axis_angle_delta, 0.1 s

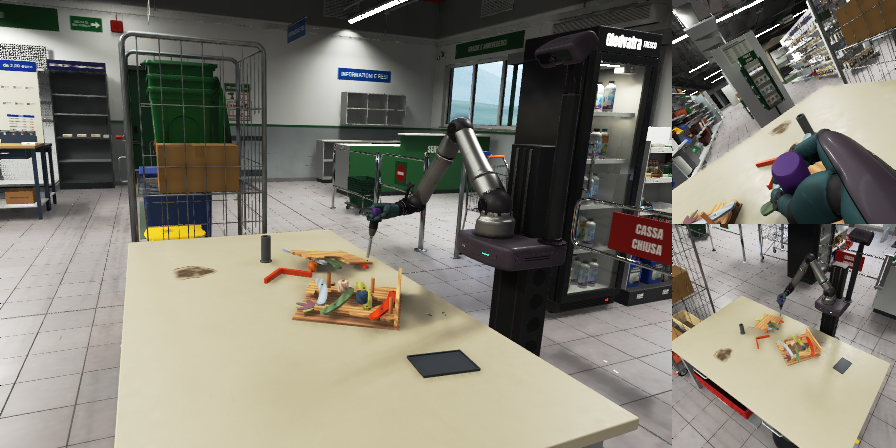R 354 -342 196, 71 62 -34, 69 -72 12, 3, tips 15 40 123, 22 58 124, 6 57 124, -10 43 56, -22 41 51. Base. Camera 1198 1263 573, -38 -90 -22, -92 38 3

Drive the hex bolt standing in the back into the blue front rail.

position: -0.2 0.0 -0.7; rotation: -0.94 0.29 0.17 0.1; gripper: 0.0; thumb: 0.1 0.7 -0.2; index: 0.0 -0.4 -0.1; middle: 0.0 -0.3 -0.1; ring: 0.0 0.0 0.0; little: 0.1 -0.1 0.0
